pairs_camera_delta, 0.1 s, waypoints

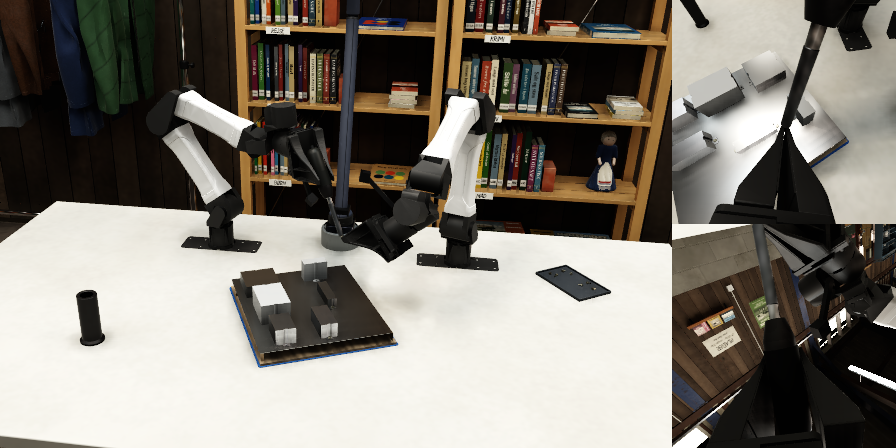R -26 -97 1555, 49 29 -82, 86 -28 42, 33. L 24 29 1557, -77 52 36, 35 -13 93, 2. Camera 791, 2 -92 -40

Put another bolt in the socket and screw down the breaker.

R: rotation rx=-0.4 ry=-0.6 rz=+0.0 grip=-10 | L: position x=+0 y=+0 z=+0 rotation rx=+0.3 ry=+0.1 rz=-0.6 grip=+8
